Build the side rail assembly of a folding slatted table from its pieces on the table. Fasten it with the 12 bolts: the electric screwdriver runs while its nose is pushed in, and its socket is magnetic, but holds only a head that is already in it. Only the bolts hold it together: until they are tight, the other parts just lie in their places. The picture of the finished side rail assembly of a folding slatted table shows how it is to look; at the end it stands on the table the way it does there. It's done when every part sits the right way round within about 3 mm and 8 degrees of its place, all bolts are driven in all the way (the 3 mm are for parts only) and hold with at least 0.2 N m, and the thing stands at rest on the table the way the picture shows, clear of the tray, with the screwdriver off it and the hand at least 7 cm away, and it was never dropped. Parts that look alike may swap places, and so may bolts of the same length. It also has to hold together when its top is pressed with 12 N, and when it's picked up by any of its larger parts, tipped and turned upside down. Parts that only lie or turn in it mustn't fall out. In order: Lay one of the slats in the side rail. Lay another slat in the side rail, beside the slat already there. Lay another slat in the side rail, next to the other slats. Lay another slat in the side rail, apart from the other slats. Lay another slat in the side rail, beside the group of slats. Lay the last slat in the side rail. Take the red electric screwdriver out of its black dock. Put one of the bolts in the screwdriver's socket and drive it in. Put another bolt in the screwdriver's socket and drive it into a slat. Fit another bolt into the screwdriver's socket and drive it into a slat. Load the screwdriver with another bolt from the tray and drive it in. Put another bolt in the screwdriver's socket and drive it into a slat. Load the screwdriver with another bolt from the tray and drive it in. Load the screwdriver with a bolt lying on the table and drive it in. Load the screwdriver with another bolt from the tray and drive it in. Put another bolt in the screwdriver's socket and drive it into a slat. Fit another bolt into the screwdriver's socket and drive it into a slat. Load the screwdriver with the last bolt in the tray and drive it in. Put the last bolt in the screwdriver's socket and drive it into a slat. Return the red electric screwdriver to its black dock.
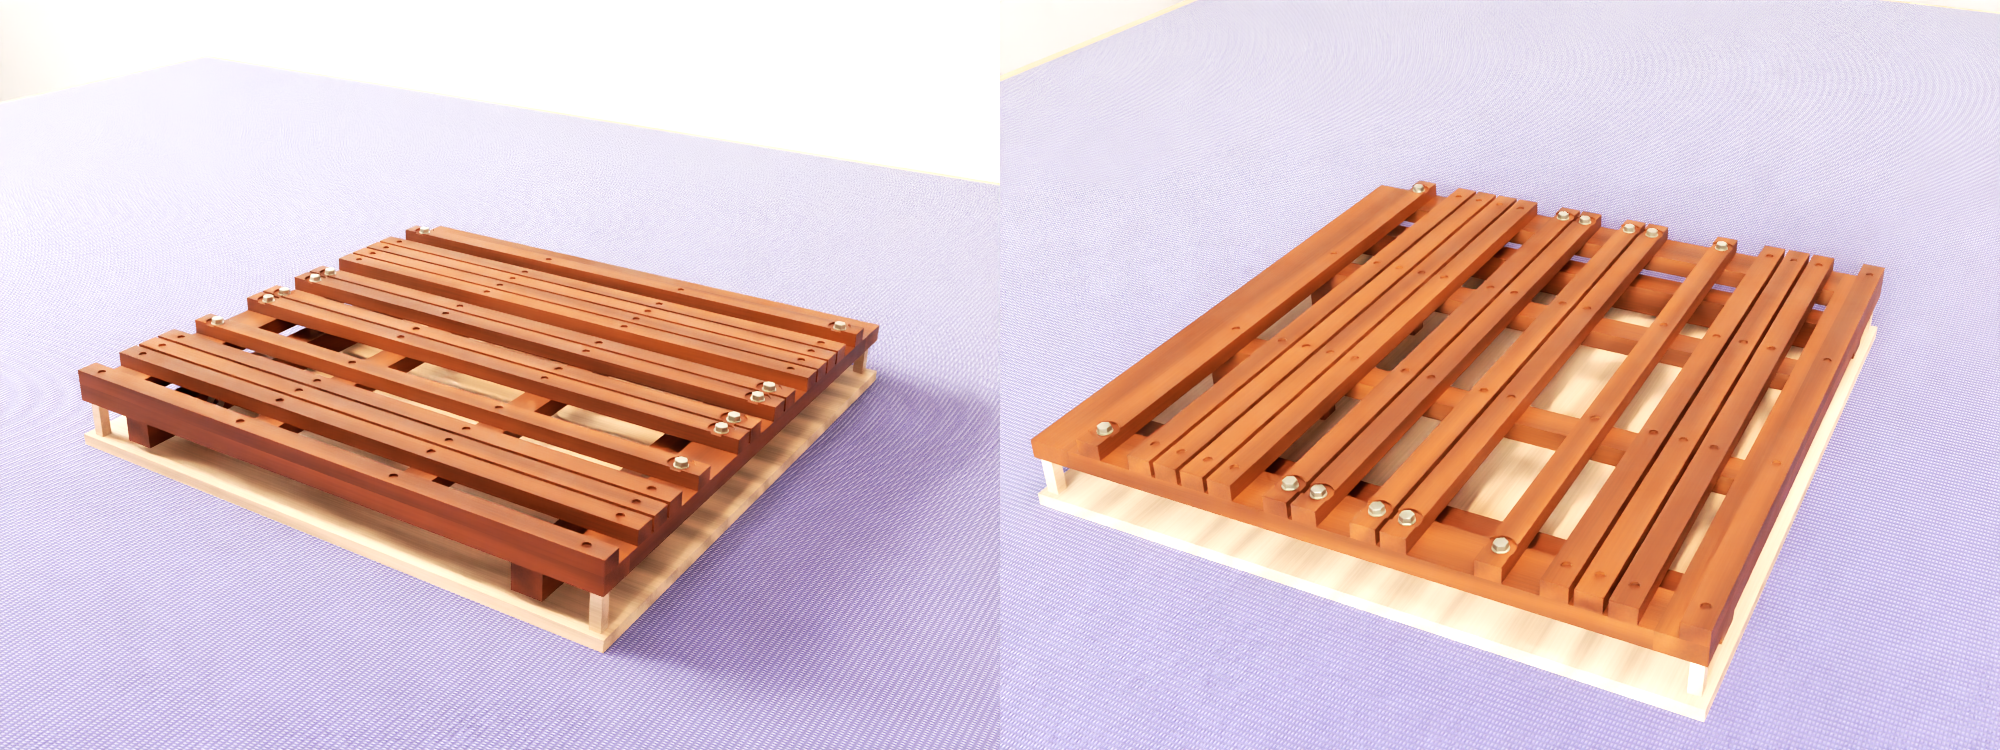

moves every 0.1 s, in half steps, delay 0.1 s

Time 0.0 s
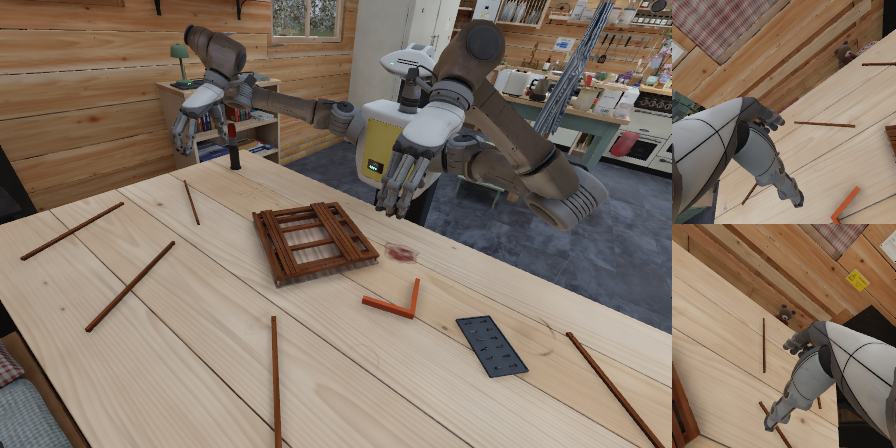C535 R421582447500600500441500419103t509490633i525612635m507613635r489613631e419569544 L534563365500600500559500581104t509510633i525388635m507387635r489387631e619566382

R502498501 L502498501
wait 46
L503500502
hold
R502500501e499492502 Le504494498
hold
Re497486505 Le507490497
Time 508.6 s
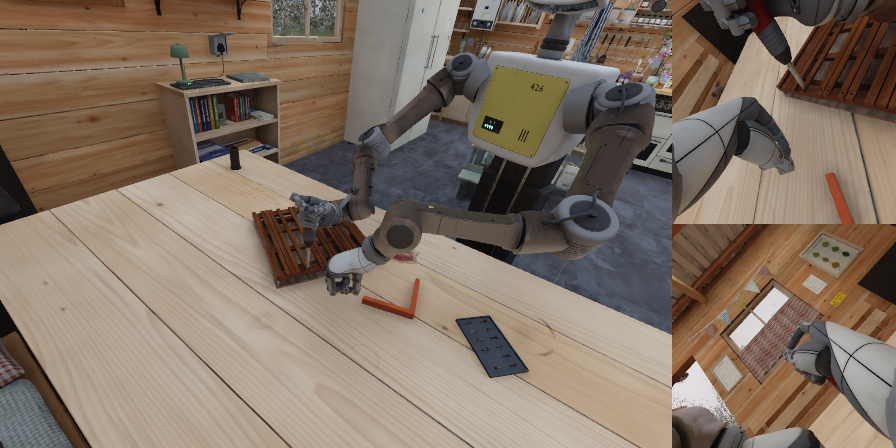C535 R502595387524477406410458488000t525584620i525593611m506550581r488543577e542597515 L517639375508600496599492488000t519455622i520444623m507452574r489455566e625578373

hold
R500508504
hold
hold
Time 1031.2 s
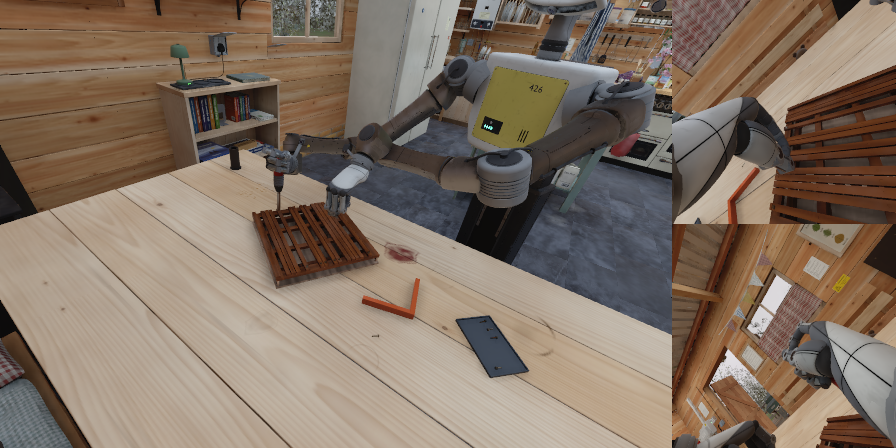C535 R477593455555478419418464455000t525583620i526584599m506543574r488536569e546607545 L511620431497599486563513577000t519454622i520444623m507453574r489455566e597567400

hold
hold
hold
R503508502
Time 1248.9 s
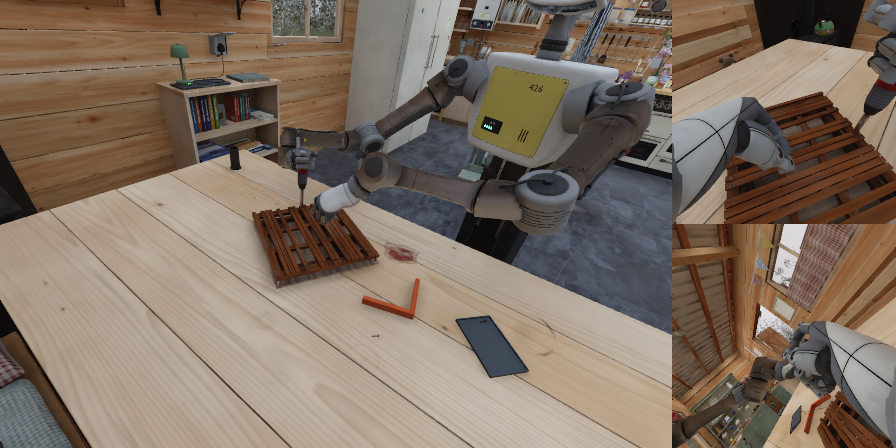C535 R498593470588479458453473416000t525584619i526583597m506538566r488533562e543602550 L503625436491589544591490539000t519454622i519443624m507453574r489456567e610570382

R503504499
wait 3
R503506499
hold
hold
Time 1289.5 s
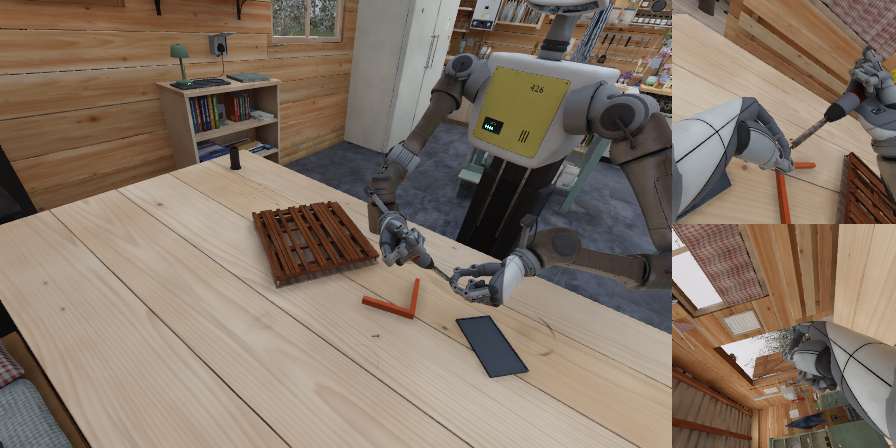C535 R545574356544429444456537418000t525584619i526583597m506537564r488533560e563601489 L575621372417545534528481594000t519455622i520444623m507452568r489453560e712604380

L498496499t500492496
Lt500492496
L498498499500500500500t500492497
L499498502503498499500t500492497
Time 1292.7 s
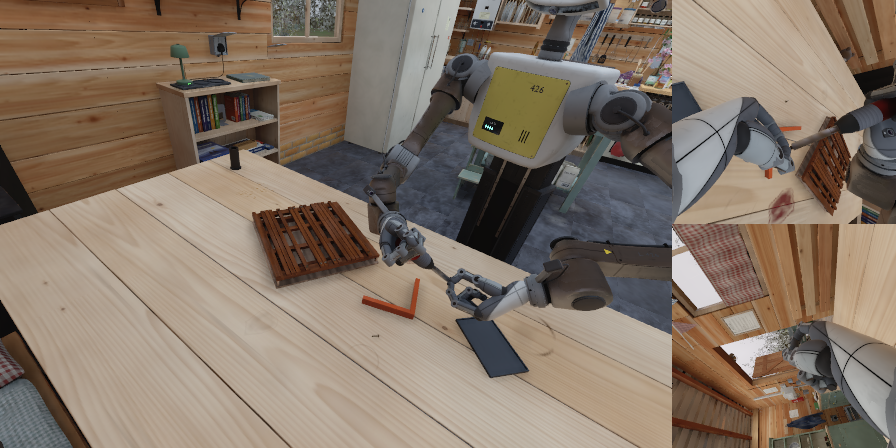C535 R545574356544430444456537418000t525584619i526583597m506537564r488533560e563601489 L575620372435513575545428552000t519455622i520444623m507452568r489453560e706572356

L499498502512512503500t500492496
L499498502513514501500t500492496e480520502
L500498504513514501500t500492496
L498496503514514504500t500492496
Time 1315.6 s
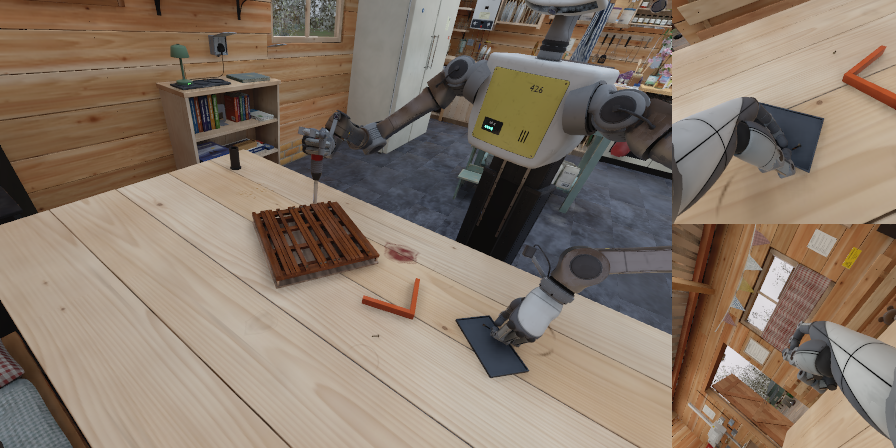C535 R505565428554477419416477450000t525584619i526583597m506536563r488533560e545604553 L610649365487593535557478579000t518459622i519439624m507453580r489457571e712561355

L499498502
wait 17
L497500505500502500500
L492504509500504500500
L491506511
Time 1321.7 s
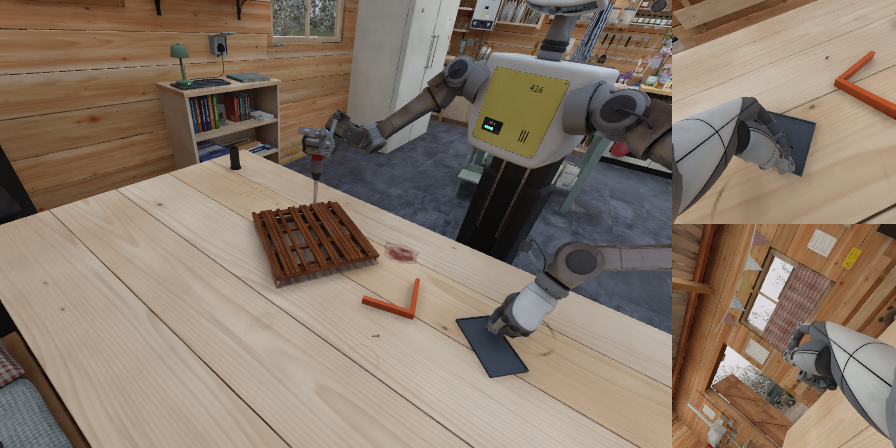C535 R505565428554477419416477450000t525584619i526583597m506536563r488533560e545604553 L607647367487593535559479578000t519455622i520443623m507452569r489454561e711562354

Lt500496498
Lt500496498
Lt500496499
Lt500496499
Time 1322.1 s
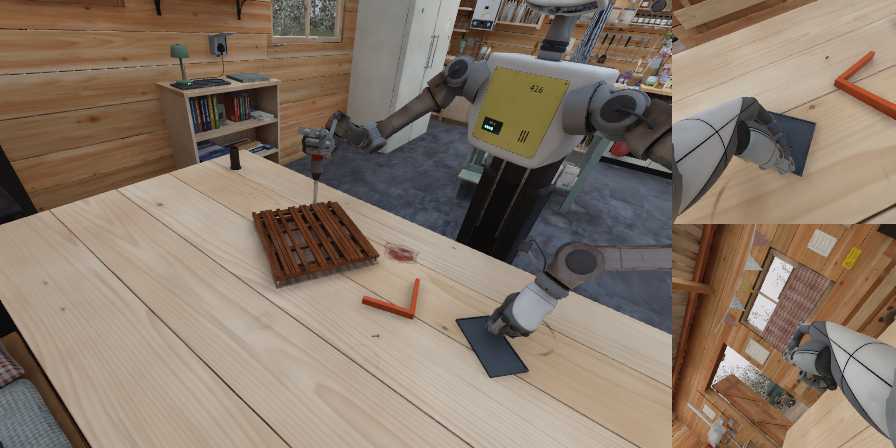C535 R505565428554477419416477450000t525584619i526583597m506536563r488533560e545604553 L607647367487593535559479578000t519455622i520443623m507452569r489454561e711562354

Lt500496498
Lt500497498
Lt500497498
Lt500496499
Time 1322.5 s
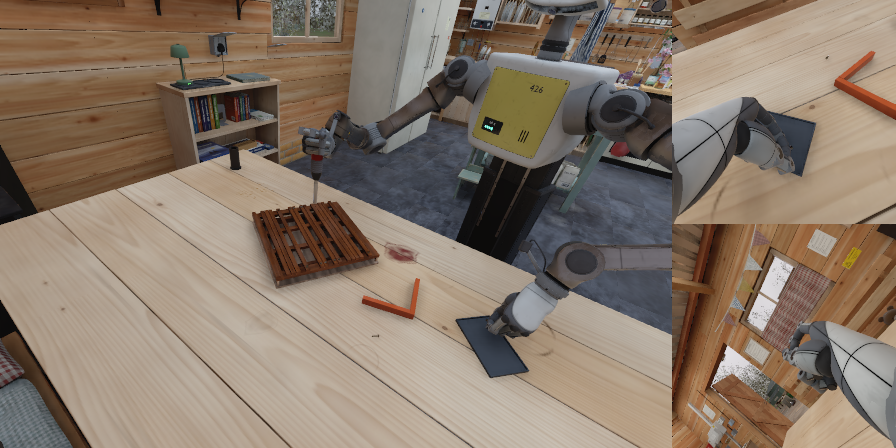C535 R505565428554477419416477450000t525584619i526583597m506536563r488533560e545604553 L607647367487593535559479578000t519455622i520444623m507452569r489454561e711562354

Lt500496499
Lt500496499
Lt500497498
Lt500497498
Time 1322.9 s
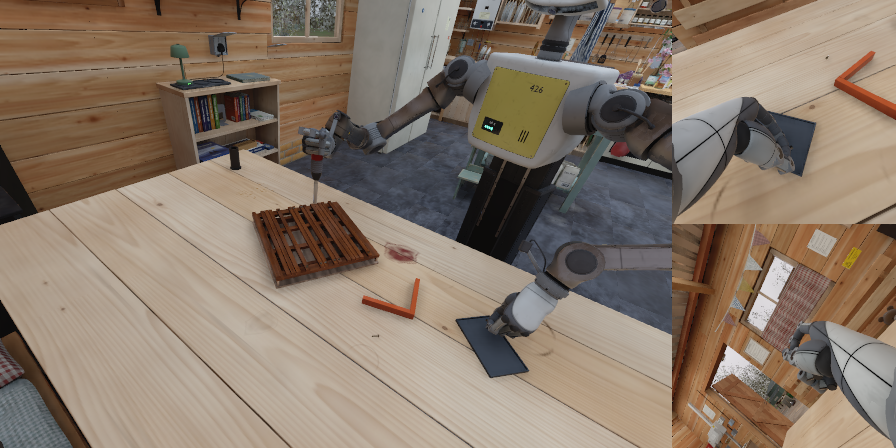C535 R505565428554477419416477450000t525584619i526583597m506536563r488533560e545604553 L607647367487593535559479578000t519455622i520444623m507452569r489454561e711562354

Lt500497498
Lt500496499
Lt500496499
Lt500496499
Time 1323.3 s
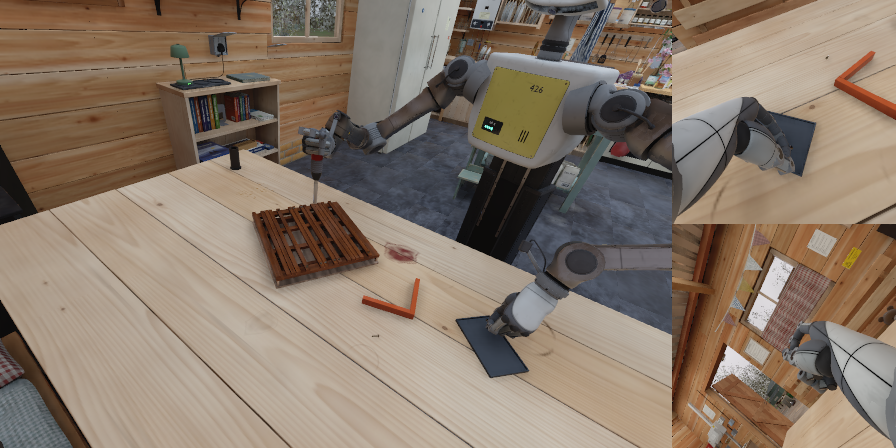C535 R505565428554477419416477450000t525584619i526583597m506536563r488533560e545604553 L607647367487593535559479578000t519455622i520444623m507452569r489454561e711562354

Lt500496499
Lt500496499
Lt500497498
Lt500497498
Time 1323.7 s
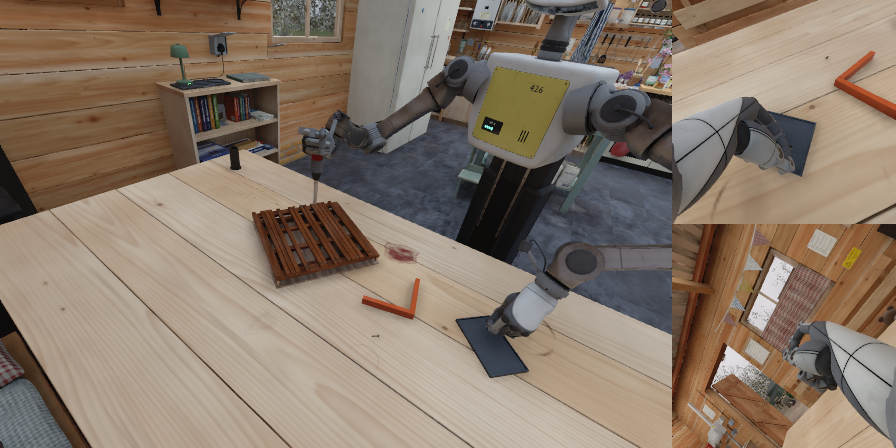C535 R505565428554477419416477450000t525584619i526583597m506536563r488533560e545604553 L607647367487593535559479578000t519455622i520444623m507452569r489454561e711562354

Lt500497499i501505497
Lt500496499
Lt500496499
Lt500496499
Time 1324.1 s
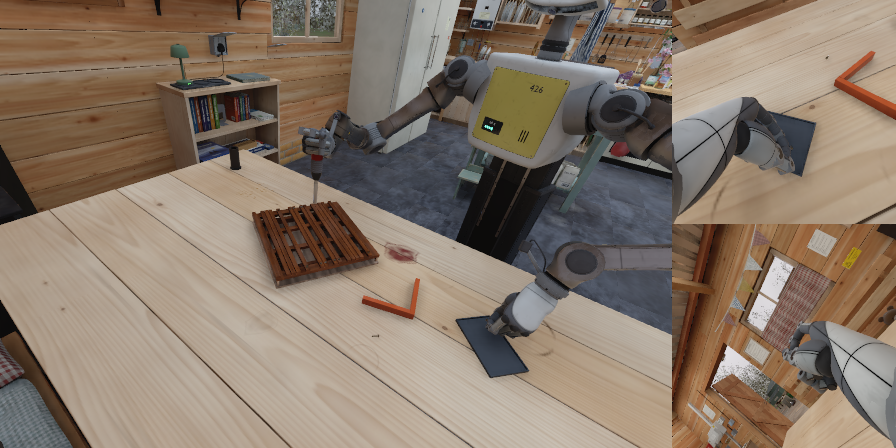C535 R505565428554477419416477450000t525584619i526583597m506536563r488533560e545604553 L607647367487593535559479578000t519455622i520444623m507452569r489454561e711562354

Lt500497499
Lt500497499
Lt500497499
Lt500497499
Lt500497499
Lt500497499
Lt500497499
Lt500497499
Lt500497499
Lt500497499
Lt500497499
Lt500497499
Lt500497499
Lt500497499
Lt500497499
Lt500497499
Lt500497499
Lt500497499
Lt500497499
Lt500497499
Lt500497499
R506498494 L497494498502500501500t500497499
R511498481 L490486494503498502500t500497499
R518498466500498496500 L487480490504494505500t500497499
R523500453502494489500 L487482490505492508500t500497499
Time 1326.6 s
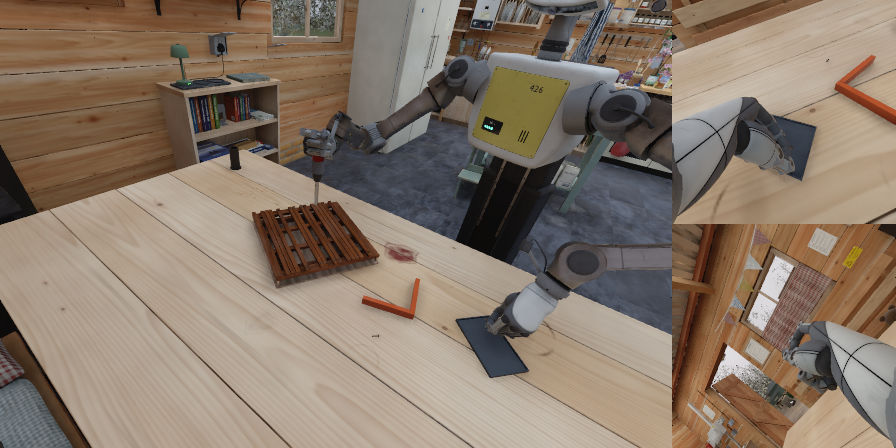C535 R507565424555476420416478450000t525584619i526583597m506536563r488533560e544604551 L605645365485592537558478578000t519455622i520444623m507452569r489454561e710561354

R526498441500492484500 L489482491508490510500t500497499
R528498433501490479500 L487482490509488512500t500497499
R529498429501488475500 L487482490511488513500t500497499
R528498430502486473500 L486480492510488515500t500497499
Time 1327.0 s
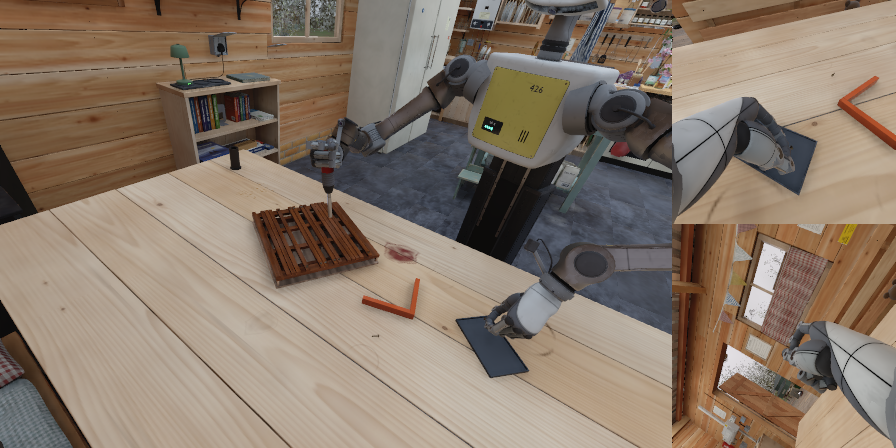C535 R513565410556467424418491443000t525584619i526583597m506536563r488533560e542602541 L602642363475588541553477581000t519455622i520444623m507452569r489454561e712561354

R528498430502486473500 L485478491510486515500t500497499
R528498430504486474500 L485480491511486516500t500497499
R528498430504488474500 L486480489510486518500t500497499e508510507
R528496430501488475500e497480435 L487482490509486517500t500497499
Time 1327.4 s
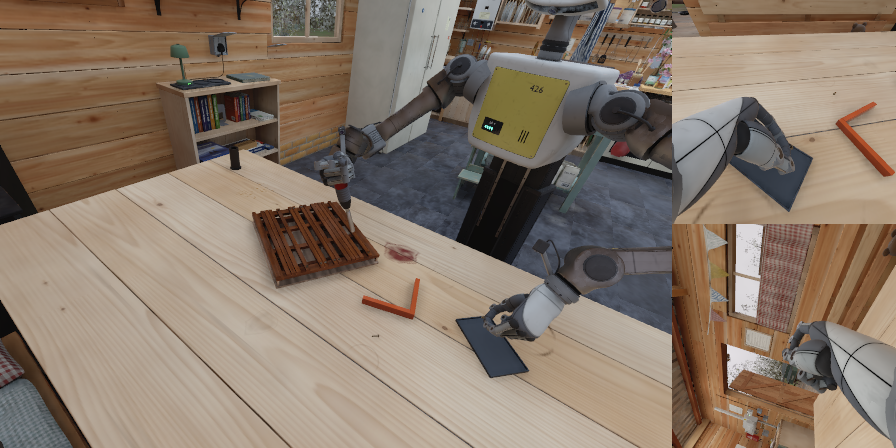C535 R518565397557458429424505435000t525584619i526583597m506536563r488533560e540600531 L599638361463581544549477584000t519455622i520444623m507452569r489454561e714562355

R529498431501488475500 L485480491509484517500t500497499
R529500429504486474500 L486480492509484517500t500497499
R529496429504486474500 L486480492509486517500t500497499
R529494429502488473500 L485480494509486517500t500497499
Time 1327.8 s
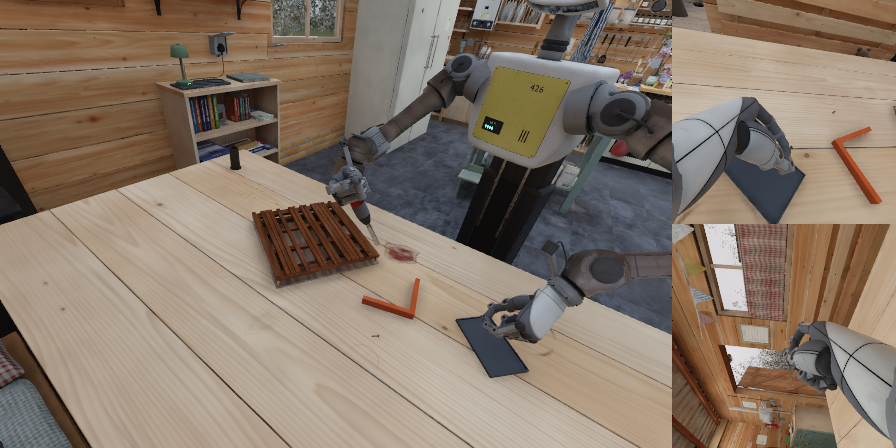C535 R524564379554446436435521427000t525584619i526583597m506536563r488533560e542597513 L594633358447572544541476588000t519455622i520444623m507452569r489454561e717567358

R528496430502488473500 L486480492508486519500t500497499
R528496430502488473500 L485480491506486517500t500497499
R532498431502488473500 L485480491506486517500t500497499
R536502433502488473500 L484480492505486519500t500497499
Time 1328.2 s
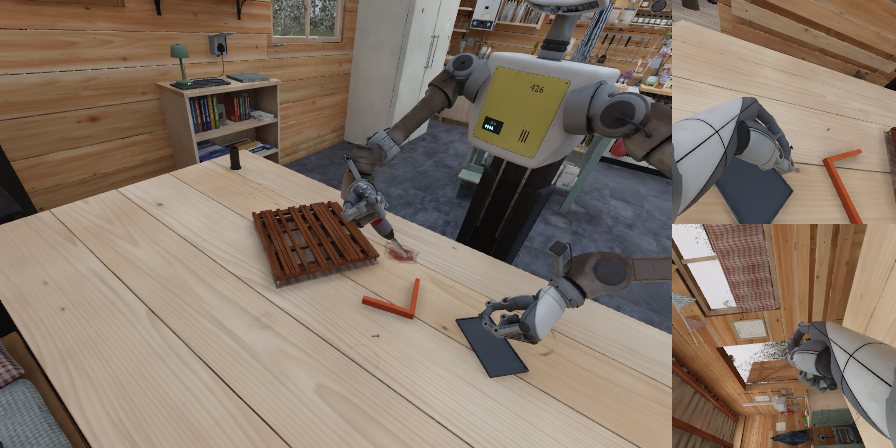C535 R530564364548436440448533422000t525584619i526583597m506536563r488533560e549595497 L590629356434562542535477591000t519455622i520444623m507452569r489454561e719574362

R543508444502488478500 L485482494505486519500t500497499
R549518462501490482500e533496457 L486482492504486516500t500497499
R546524481503494488500 L487482495503488514500t500497499
R541526497 L488486497503490514500t500497499
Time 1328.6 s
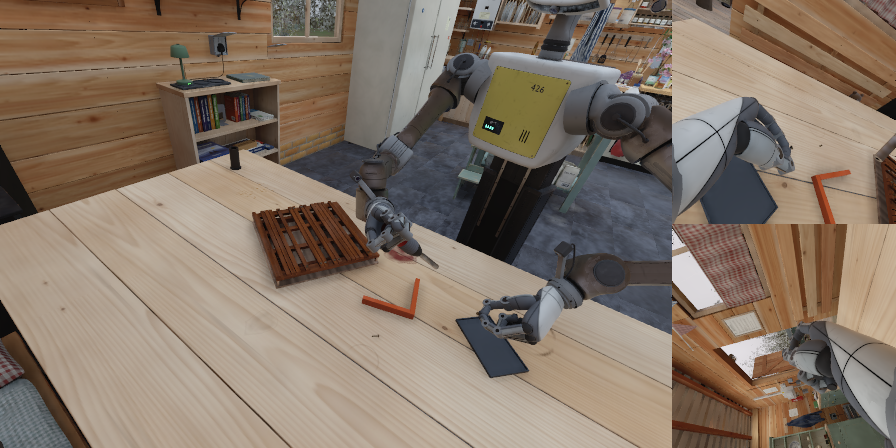C535 R539568355544430443459540418000t525584619i526583597m506536563r488533560e556595488 L587625353423552537529477593000t519455622i520444623m507452569r489454561e720583367

R531520507501500498500 L488486497503492511500t500497499
R521512508501500498500 L490486497500494507500t500497499
R513506505 L493490496500496504500t500497499
R509504505 L495492497t500497499
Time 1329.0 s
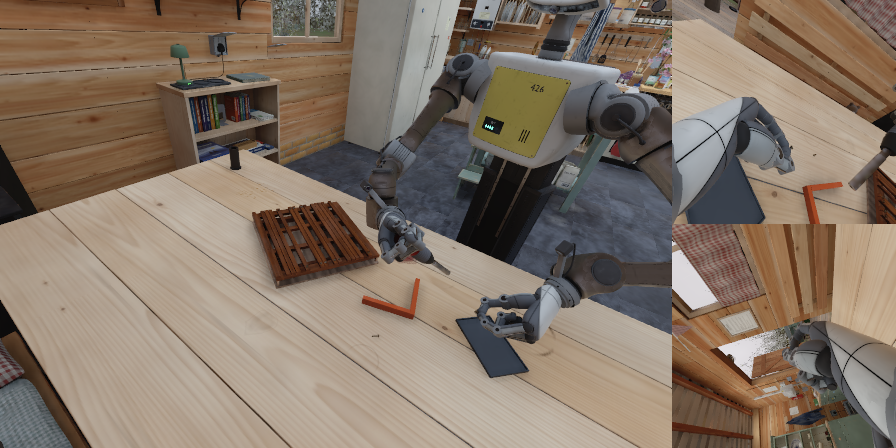C535 R544572355543430443459541419000t525584619i526583597m506536563r488533560e559598490 L584623352419547534526478594000t519455622i520444623m507452569r489454561e719588370

R507502504 L496494500t500497499
R505498503 L497494501t500497499
R504498505 Lt500497499
Lt500497499
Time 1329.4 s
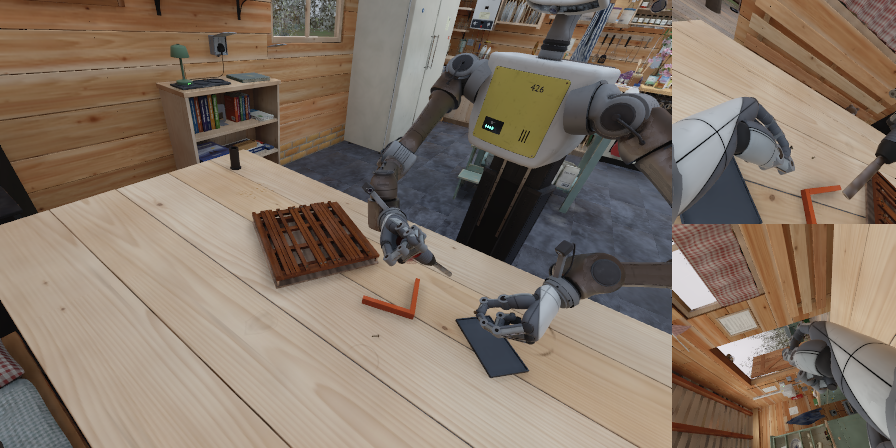C535 R545573355543430443459541418000t525584619i526583597m506536563r488533560e559599490 L583622351419547534526478594000t519455622i520444623m507452569r489454561e719588370

Lt500497499
Lt500497499
Lt500497499
Lt500497499
Lt500497499
Lt500497499
Lt500497499
Lt500497499
Lt500497499
Lt500497499
Lt500497499
Lt500497499
Lt500497499
Lt500497499
Lt500497499
Lt500497499
Lt500497499
Lt500497499
Lt500497499
Lt500497499
L500496504t500497499
L498496511t500497499
L497496521t500497499
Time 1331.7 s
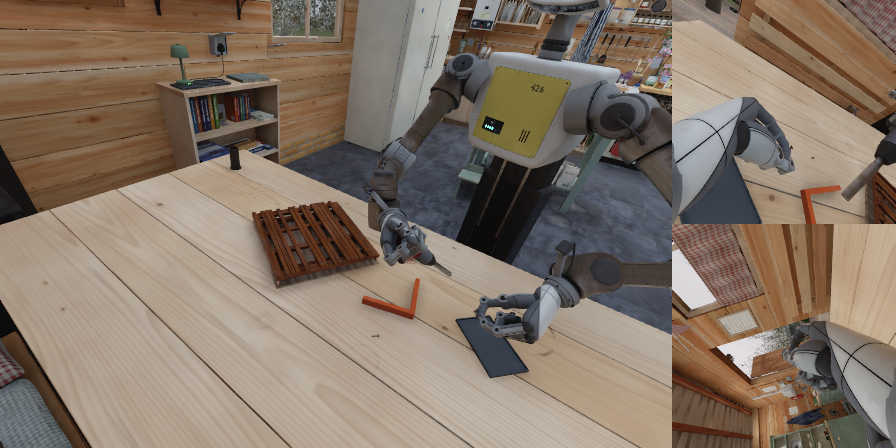C535 R545573356543430443459541418000t525584619i526583597m506536563r488533560e559599490 L583622352419547534526478594000t519455622i520444623m507452569r489454561e718588370

L495494532t500497499e495510504
L495492539t500497499
L492492544t500497499
L489494549501500503500t500497499
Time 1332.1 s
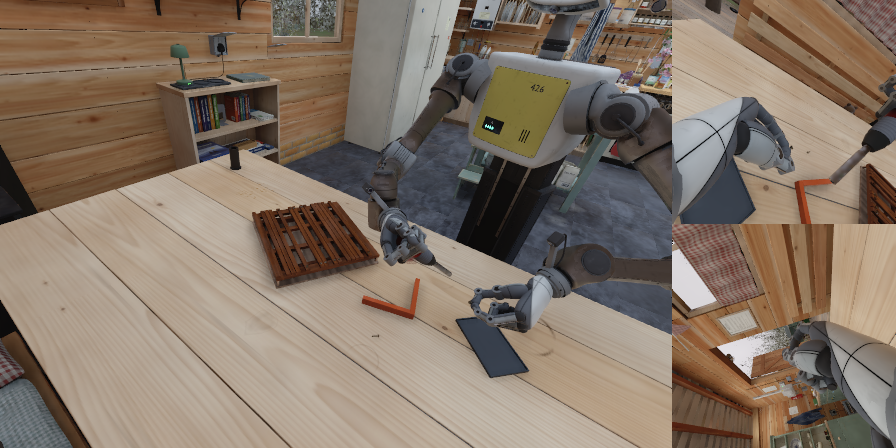C535 R545573356543430443459541418000t525584619i526583597m506536563r488533560e559599490 L582621359419547534526478594000t519455622i520444623m507452569r489454561e718592372

L489494549t500497499e487524511
L490492552t500497499
L490492548t500497499
L489492542t500497499
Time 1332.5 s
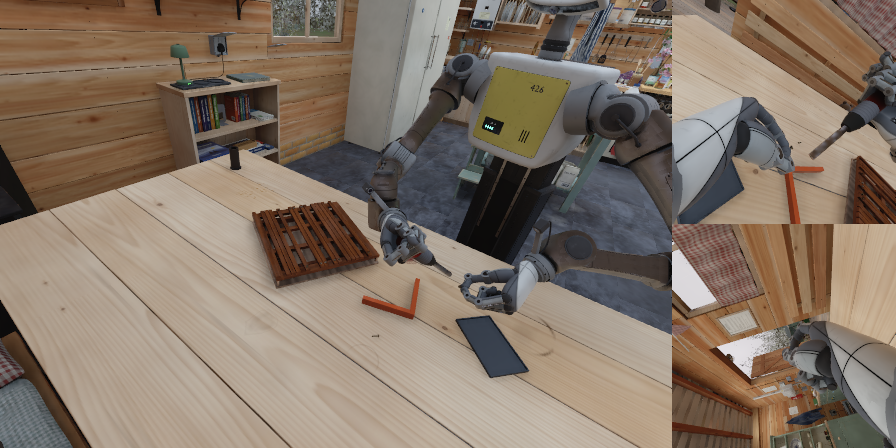C535 R545573356543430443459541418000t525584619i526583597m506536563r488533560e559599490 L579620368418546534526478594000t519455622i520444623m507452569r489454561e716596374

L491492534t500497499
L494492526t500497499
L497494517t500497499
Lt500497499
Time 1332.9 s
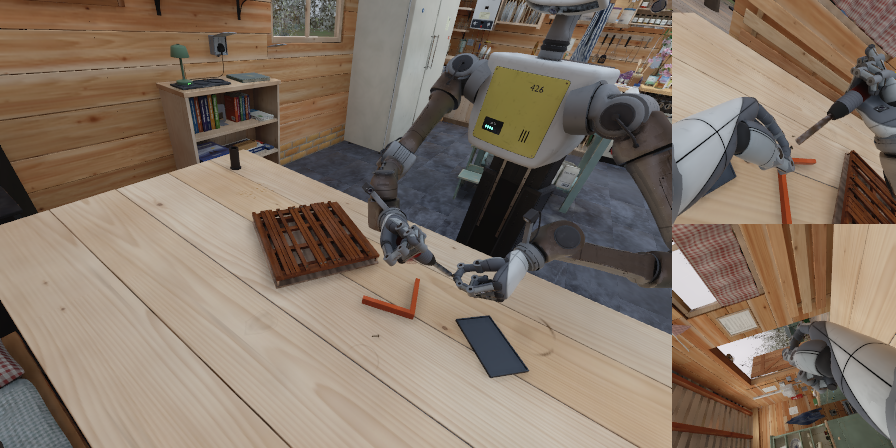C535 R545573356543430443459541418000t525584619i526583597m506536563r488533560e559599490 L578619374418546534526478594000t519455622i520444623m507452569r489454561e713600376

hold
hold
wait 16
L499496502t500494498i501508495m500500499
L496494500
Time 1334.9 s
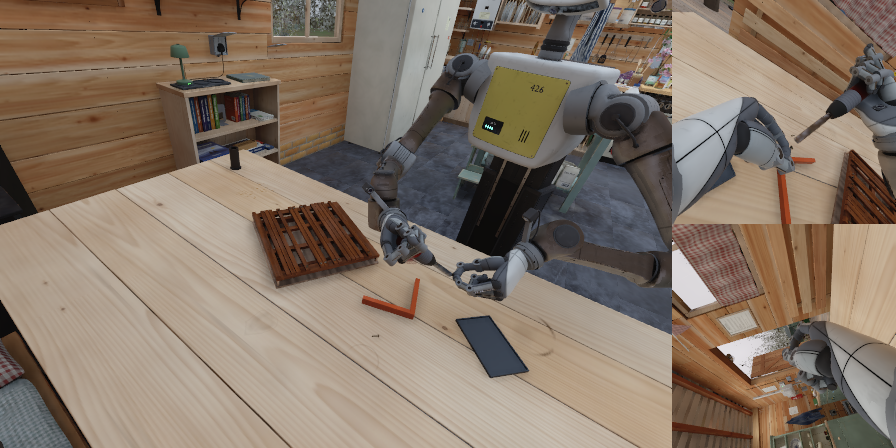C535 R545573356543430443459541418000t525584619i526583597m506536563r488533560e559599490 L577619374418546534526478594000t519455622i520444623m507452569r489454561e713600376

L496492500t501493498i502509495
L496492500t501493498r500499499
L495494501t501493498
L496494502
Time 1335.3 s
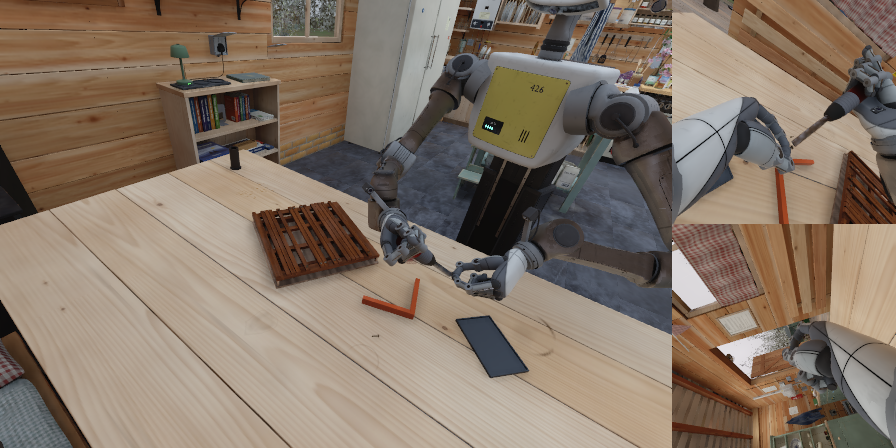C535 R545573356543430443459541418000t525584619i526583597m506536563r488533560e559599490 L576618374418546534526478594000t519455623i521444623m507452568r489453560e712599375

L497494501i500509494
hold
L497496501
hold
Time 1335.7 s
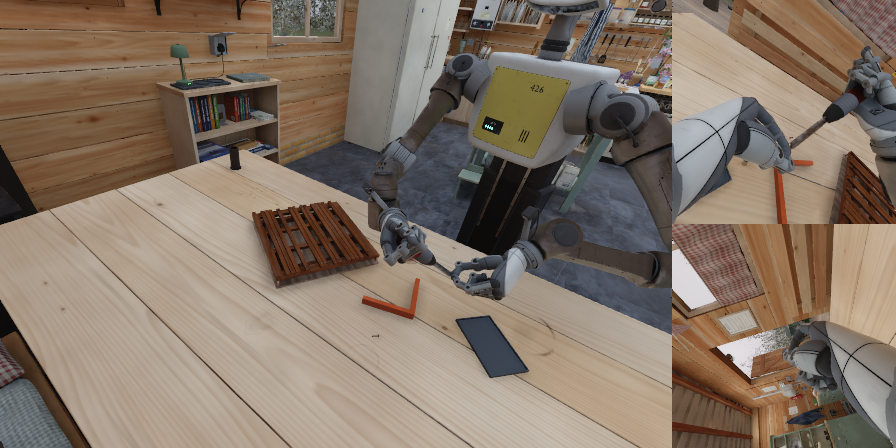C535 R545573356543430443459541418000t525584619i526583597m506536563r488533560e559599490 L576618373418546534526478594000t519455623i520444623m507452568r489453560e711599375

L499498502
L500498500
L500498500500498500500
L502498501504496498500t501493497
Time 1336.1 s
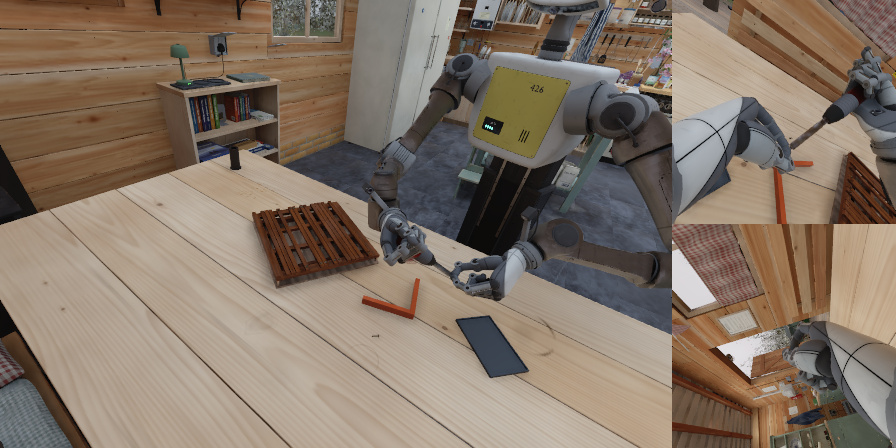C535 R545573356543430443459541419000t525584619i526583597m506536563r488533560e559599490 L575618373418546534526478594000t519455623i520444623m507452568r489453560e711599375

L501498503508492495500t501493497e488496493
L501496503510488494500t501493497
L501496505511486493500t501493497
L500498507512486491500t501493497
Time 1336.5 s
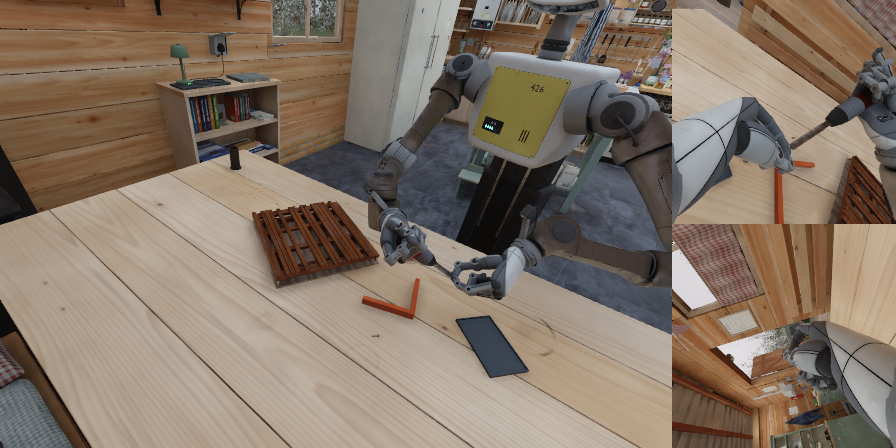C535 R545573356543430443459541418000t525584619i526583597m506536563r488533560e559599490 L575618373417547531519471594000t519455623i520444623m507452568r489453560e709599374

L500498507514486492500t501493497
L501496505513486494500t501493497
L501496505513492494500t501493497
L501496503516500496500t501493497
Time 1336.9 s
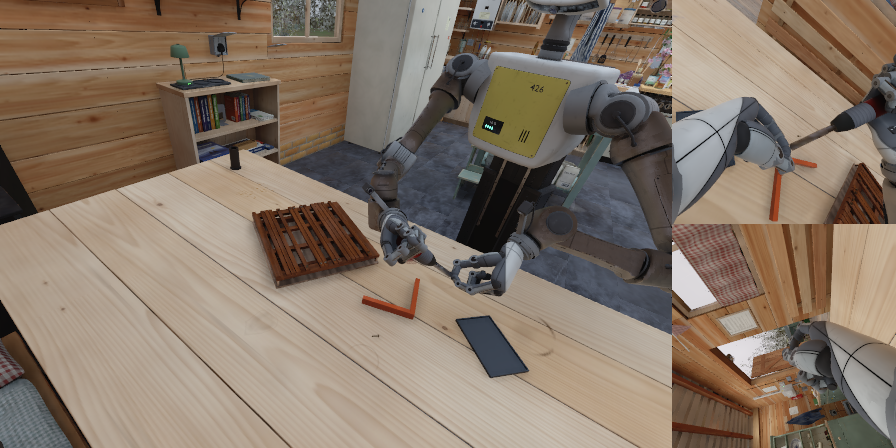C535 R545573356543430443459541418000t525584619i526583597m506536563r488533560e560599490 L576617373417548528508461592000t519455623i520444623m507452568r489453560e706601374

L499498502518506501500t501493497
L500498500517510503500t500493497
L502500501514512504500t500493497e512470479
L502498501514512504500t500493497
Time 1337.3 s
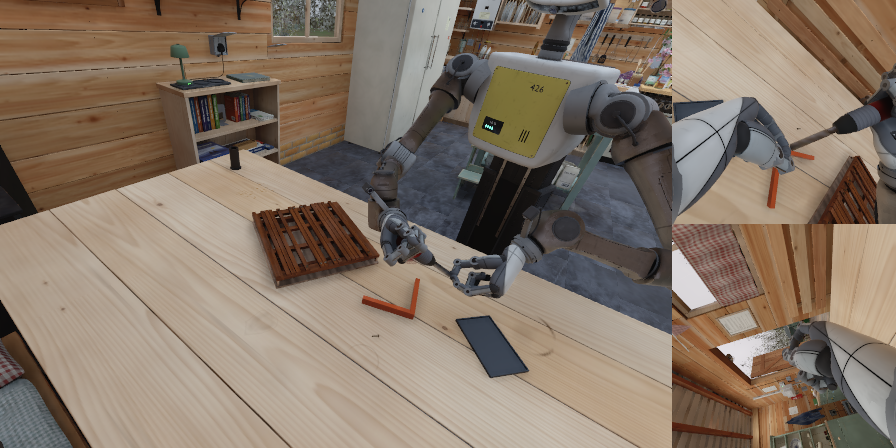C535 R545573356543430443459541419000t525584619i526583597m506536563r488533560e559599490 L575617374418544537513450586000t519455622i520444623m507452568r489453560e706598372

L501498498514512504500t500493498
L501498498514512504500t500493498
L500498500512512503500t500493498
L502498501512512503500t500493497i502510494
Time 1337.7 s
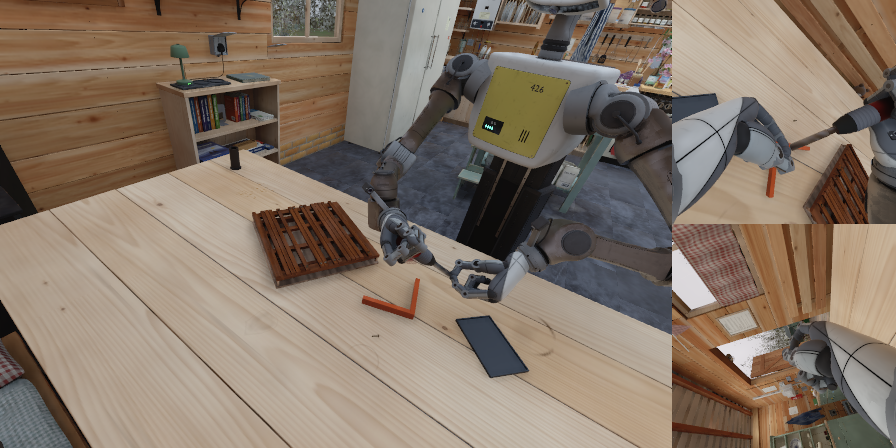C535 R545573356543430443459541419000t525584619i526583597m506536563r488533560e559599490 L575617374421536550522441578000t519455623i520444623m507452568r489453560e709591367

L502500501514512504500t500493497
L500500500514512504500t500493497
L500500500514512504500t500493497
L500500500514512504500t500493497
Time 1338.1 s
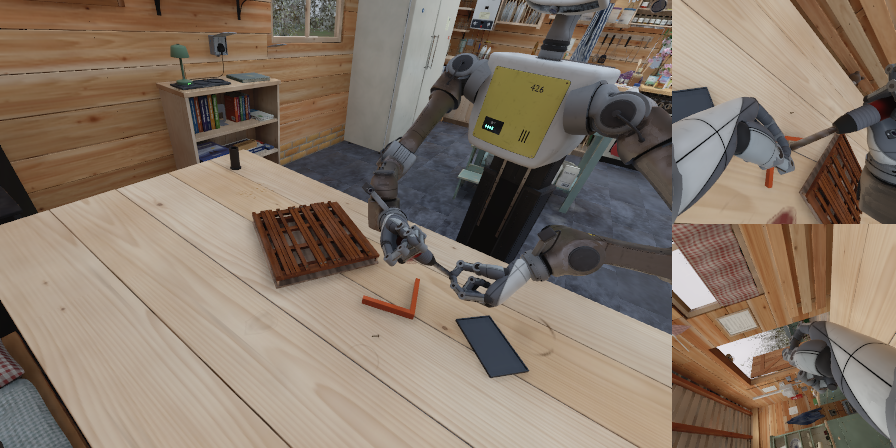C535 R545573356543430443459541419000t525584619i526583597m506536563r488533560e559599490 L575618374425528560531434569000t519455623i520444623m507452568r489453560e710585364

L502500501514512504500t500493497
L502500501512512503500t500493498i502509494
L502498501512512503500t500493498
L502500501515512502500t500493498
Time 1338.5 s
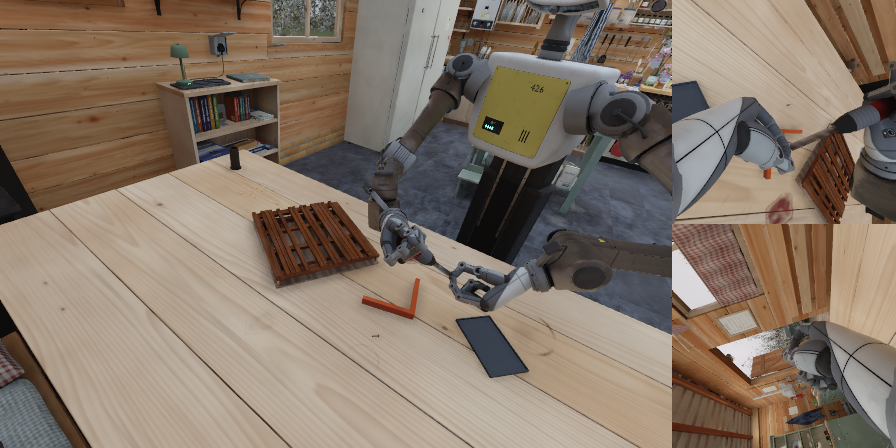C535 R545573356543430443459541419000t525584619i526583597m506536563r488533560e559599490 L575617374430519569538429559000t519455623i520444623m507452568r489453560e709576359

L502500501515512502500t500494498
L500500500512512503500t500494498e474450473
L501502498512512503500t500494498
L500500500512512503500t500494498e475482487
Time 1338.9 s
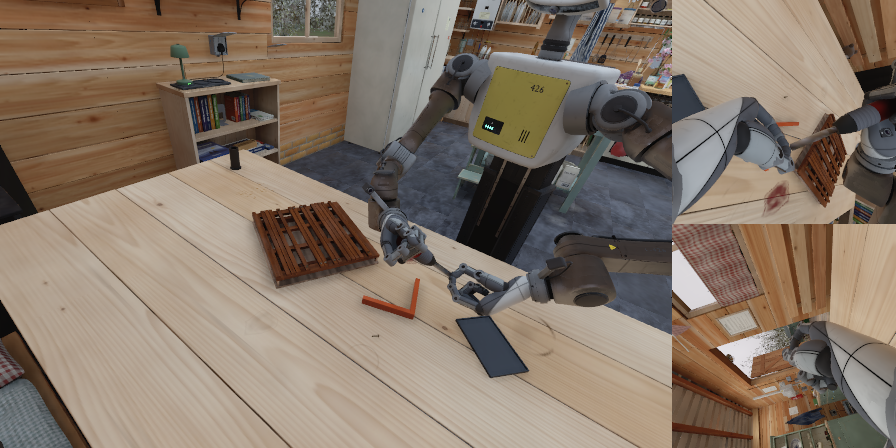C535 R545573356543430443459541419000t525584619i526583597m506536563r488533560e559599490 L575618374436509576545424547000t519455623i520444623m507452568r489453560e705567354

L501498503512512503500t500494498
L500498504512512503500t500494498e484524504
L498500503515512502500t500494498
L498498503515514502500t500494498i502510494
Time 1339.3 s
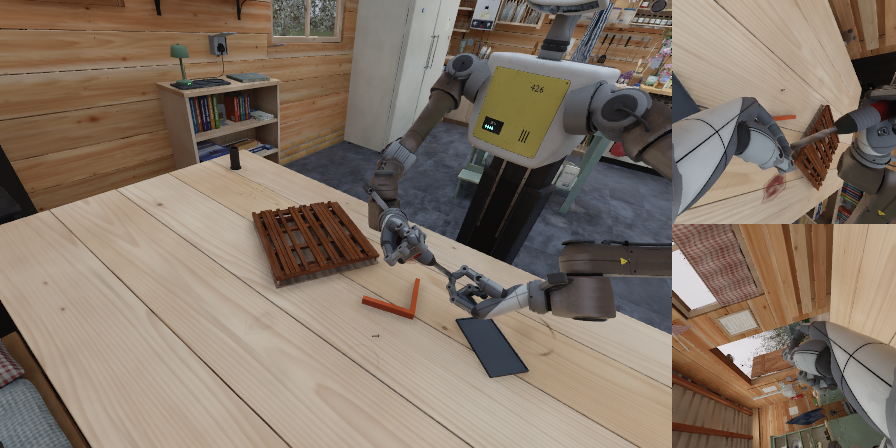C535 R545573356543430443459541419000t525584619i526583597m506536563r488533560e559599490 L575618374442499581550421535000t519455623i520444623m507452568r489453560e702570355

L499498502514514504500t500494498
L499500502513512505500t500494498
L499500502514512504500t500494498
L498500503514512504500t500494498
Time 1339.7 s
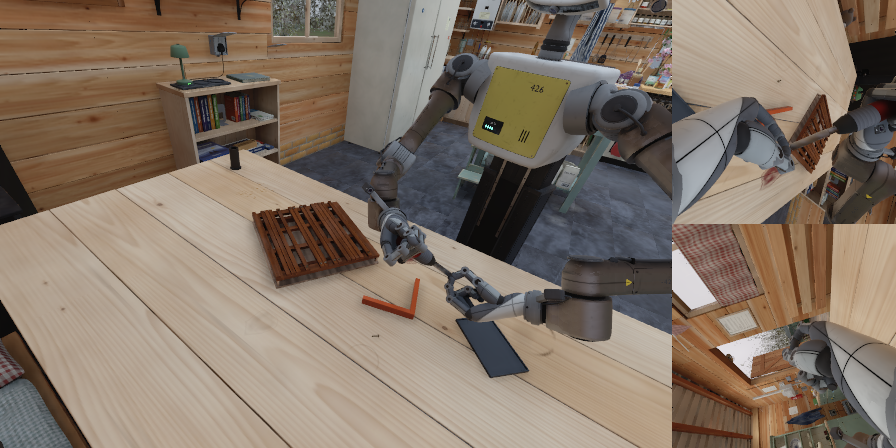C535 R545573356543430443459541419000t525584619i526583597m506536563r488533560e559599490 L575617374450489586555420522000t519455623i520444623m507452568r489453560e699578357

L499498502514512504500t500494498
L499500502514512504500t500494498
L499498502510508503500t500494498
Lt500494498
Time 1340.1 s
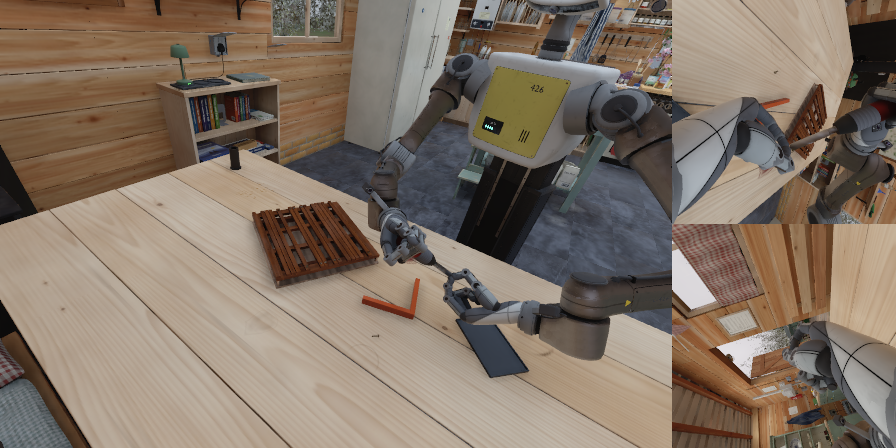C535 R545573356543430443459541419000t525584619i526583597m506536563r488533560e559599490 L575617374457479588559420510000t519455623i520444623m507452568r489453560e695584359

L501496503500502500500t500494498
Lt500494498
L500498504500500500500t500494498
Lt500494498
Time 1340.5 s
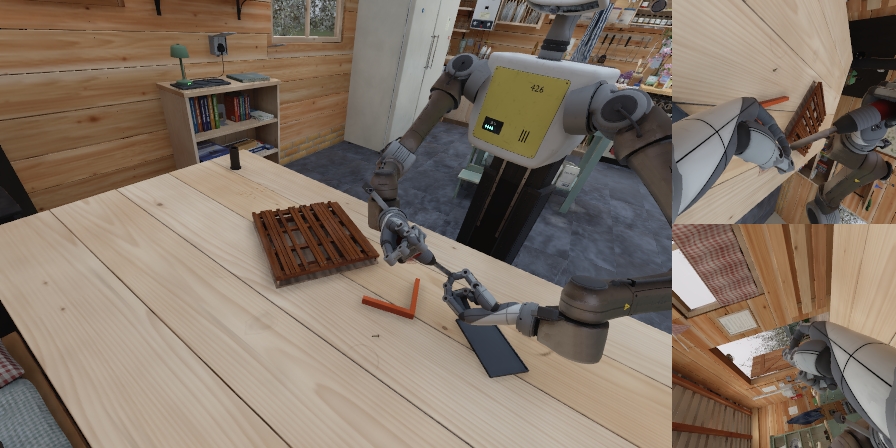C535 R545573356543430443459541419000t525584619i526583597m506536563r488533560e559599490 L575617374458479588559420509000t519455623i520444623m507452568r489453560e694584359

L501496503t500494498
Lt500495498i502509494
Lt500496498i501507495
L501498505t499497499i500505497
R502496504 L502498504t500497499i500504497m500500501r500501501
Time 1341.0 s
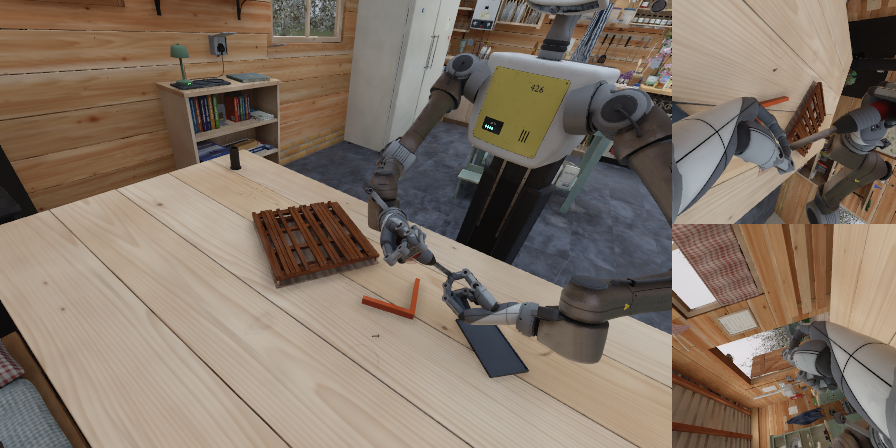C535 R545573356543430443459541419000t525584619i526583597m506536563r488533560e559599490 L575617374458479588559420509000t519455623i520444623m507452568r489453560e694584359

L504500505t500497499i501503498r500501502
L507500504t500498499m500500502r500501503
L507502504t500498499m500500503
L509504505t500498499r500501502
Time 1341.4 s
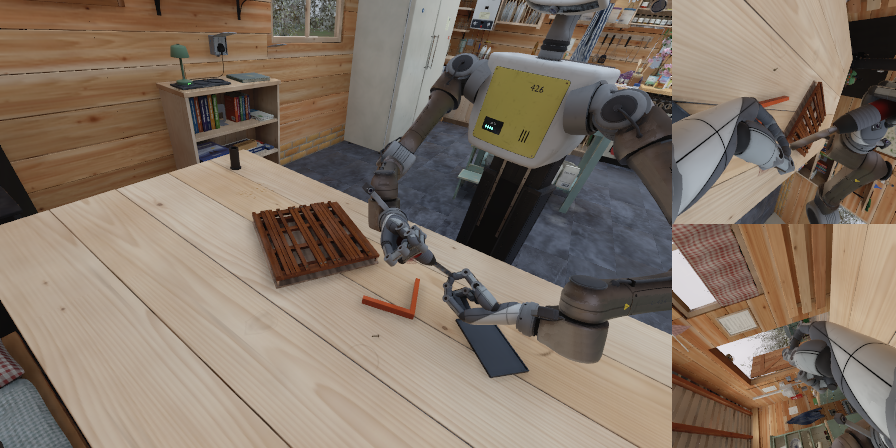C535 R545573356543430443459541419000t525584619i526583597m506536563r488533560e559599490 L576617374458479588559420509000t519455623i520444623m507452569r489454562e695584359

L510504506i500502499m500500503r500501502
L510506506
L509504505
L506502506t500498499i500501500r500500501
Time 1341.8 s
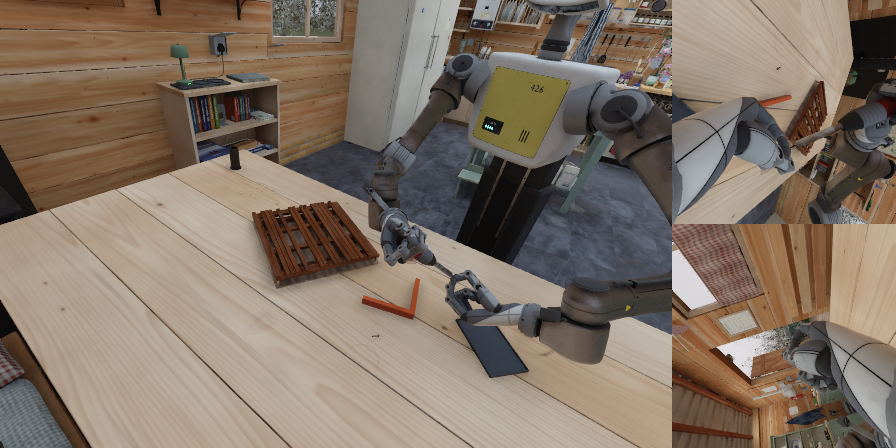C535 R545573356543430443459541419000t525584619i526583597m506536563r488533560e559599490 L578619375458479588559420509000t519455622i520444623m507452573r489455565e697585360

L502500504m500501501
Lr500500501
hold
hold
